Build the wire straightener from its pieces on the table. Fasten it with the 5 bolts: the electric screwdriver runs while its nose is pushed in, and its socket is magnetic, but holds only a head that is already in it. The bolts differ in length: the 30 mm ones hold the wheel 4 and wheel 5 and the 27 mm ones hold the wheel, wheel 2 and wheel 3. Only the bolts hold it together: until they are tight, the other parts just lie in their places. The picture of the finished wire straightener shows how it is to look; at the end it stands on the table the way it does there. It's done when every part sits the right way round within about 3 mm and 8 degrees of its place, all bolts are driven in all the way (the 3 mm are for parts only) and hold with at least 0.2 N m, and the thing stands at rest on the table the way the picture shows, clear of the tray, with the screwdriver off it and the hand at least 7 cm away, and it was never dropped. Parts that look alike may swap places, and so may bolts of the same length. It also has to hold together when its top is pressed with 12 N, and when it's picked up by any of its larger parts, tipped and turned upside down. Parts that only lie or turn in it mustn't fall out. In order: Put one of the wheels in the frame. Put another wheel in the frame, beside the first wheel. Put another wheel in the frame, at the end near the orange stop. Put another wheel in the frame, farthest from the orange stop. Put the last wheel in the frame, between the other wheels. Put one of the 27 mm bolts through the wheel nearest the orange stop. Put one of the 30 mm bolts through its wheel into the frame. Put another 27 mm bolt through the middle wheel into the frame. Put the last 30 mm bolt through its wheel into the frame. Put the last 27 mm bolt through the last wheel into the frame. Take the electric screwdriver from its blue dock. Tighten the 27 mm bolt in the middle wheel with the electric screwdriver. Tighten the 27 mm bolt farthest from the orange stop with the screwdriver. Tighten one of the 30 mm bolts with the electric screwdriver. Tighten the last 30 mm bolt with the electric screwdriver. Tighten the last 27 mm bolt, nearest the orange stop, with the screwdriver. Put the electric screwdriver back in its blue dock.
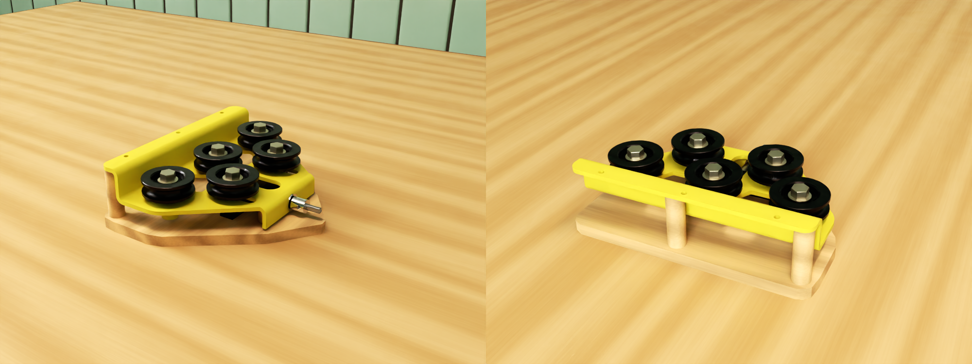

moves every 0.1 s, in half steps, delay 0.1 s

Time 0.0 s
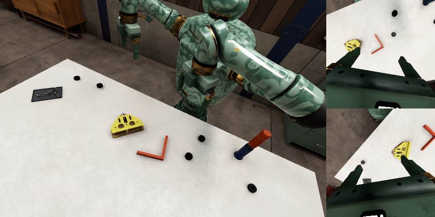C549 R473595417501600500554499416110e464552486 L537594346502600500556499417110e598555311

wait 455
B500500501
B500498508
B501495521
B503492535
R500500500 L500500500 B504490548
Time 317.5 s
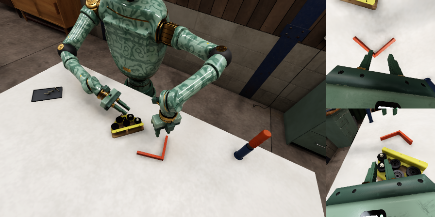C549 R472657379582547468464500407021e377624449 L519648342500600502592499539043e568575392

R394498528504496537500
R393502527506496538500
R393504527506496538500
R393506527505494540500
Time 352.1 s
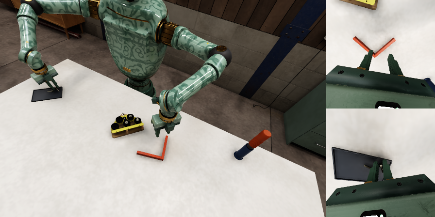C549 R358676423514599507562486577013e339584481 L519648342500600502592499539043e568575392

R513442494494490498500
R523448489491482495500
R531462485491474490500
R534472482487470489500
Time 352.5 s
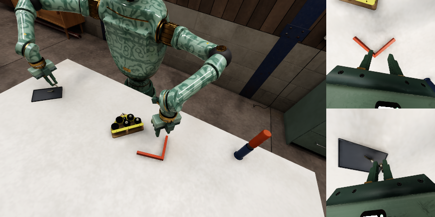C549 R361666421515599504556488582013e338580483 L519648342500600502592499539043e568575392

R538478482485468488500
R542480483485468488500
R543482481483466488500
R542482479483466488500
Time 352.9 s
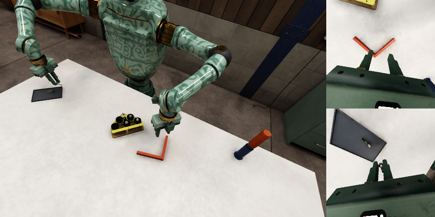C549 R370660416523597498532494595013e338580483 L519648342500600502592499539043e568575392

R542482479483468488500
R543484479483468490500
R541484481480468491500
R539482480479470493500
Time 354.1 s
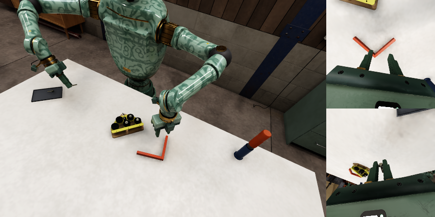C549 R397650402547586481466537586013e340584476 L519648342500600502592499539043e568575392

R541490481473472497500
R541490481473474497500
R541492481472474496500
R540492483472474496500
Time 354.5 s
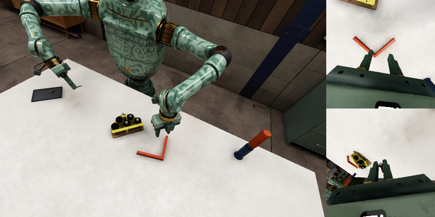C549 R406648398553581475451553569013e342587474 L519648342500600502592499539043e568575392

R540492483473474497500
R540492483473474497500
R538494482471474498500
R536494481468476499500
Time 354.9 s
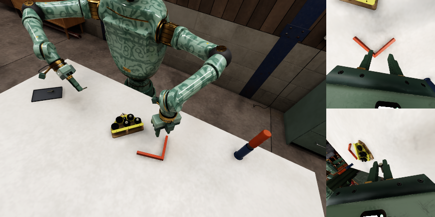C549 R415647394560575471441566546013e343591471 L519648342500600502592499539043e568575392

R539492480468478501500
R541494481468478501500
R541496481468478499500
R541496481468478499500
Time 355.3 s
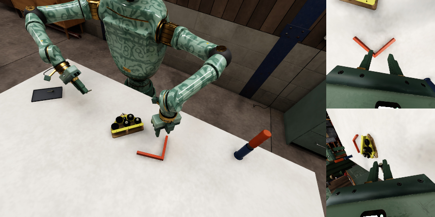C549 R423645389565568465434573519013e346596467 L519648342500600502592499539043e568575392

R540496483468478499500
R540498483468480501500
R538498482468482501500
R541498481467482503500
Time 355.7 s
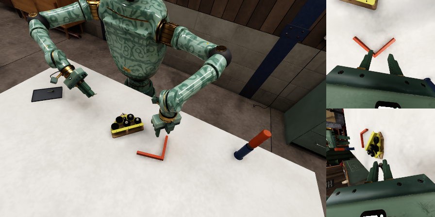C549 R432645386570559461433574491013e349601464 L519648342500600502592499539043e568575392

R541500481465484502500
R540500483464484504500
R538500482464484504500
R538500482465484502500
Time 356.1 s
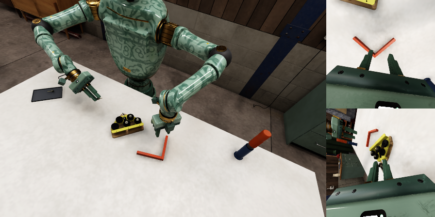C549 R441645382574551457433566464013e353607460 L519648342500600502592499539043e568575392

R538500482465484502500
R538500484464486504500
R538502484464488504500
R540502483464488504500
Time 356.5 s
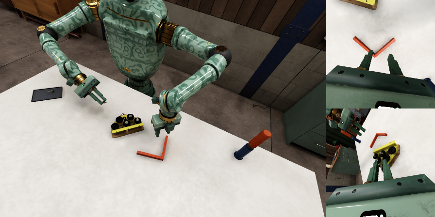C549 R449645378578542453437551441013e359614458 L519648342500600502592499539043e568575392

R540504483464490506500
R538506482464492506500
R536506481464492506500
R536504481464490506500
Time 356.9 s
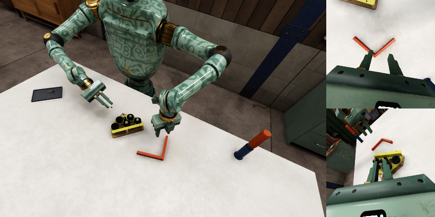C549 R458647374580533450441531426013e366622456 L519648342500600502592499539043e568575392

R533506484464490506500
R530510487464492504500
R525518490473494503500
R519526494484498503500
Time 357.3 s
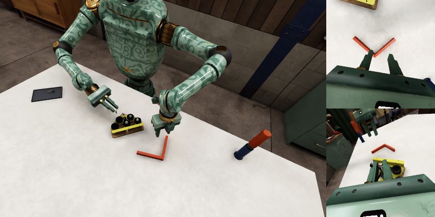C549 R464649371582523448445508417013e375632456 L519648342500600502592499539043e568575392

R511532498491500501500
R504532499496500501500
R502522501
hold
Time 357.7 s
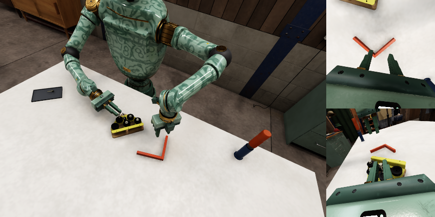C549 R467656371583521448446503416013e380637458 L519648342500600502592499539043e568575392

hold
R499500502
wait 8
R499502502
R499506502
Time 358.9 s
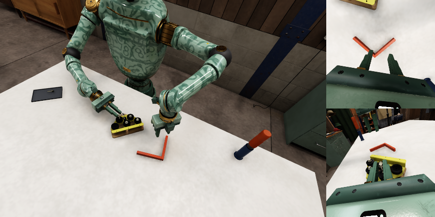C549 R467656371583521448446503416013e380637458 L519648342500600502592499539043e568575392

R502510501
R502510501
R500508500
R499508502
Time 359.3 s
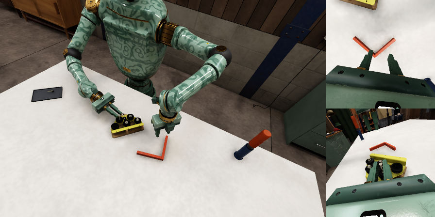C549 R467658371583521448446503416013e381639459 L519648342500600502592499539043e568575392

R499498502
hold
hold
hold
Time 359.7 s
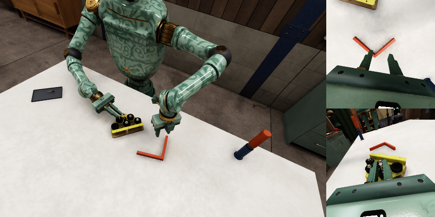C549 R467658371583521448446503416013e381639459 L519648342500600502592499539043e568575392

hold
R500500500
hold
hold
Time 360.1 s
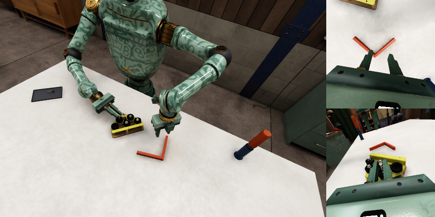C549 R467658371583521448446503416013e381639459 L519648342500600502592499539043e568575392

R503500499
R503502499
R501502503502500501500
hold
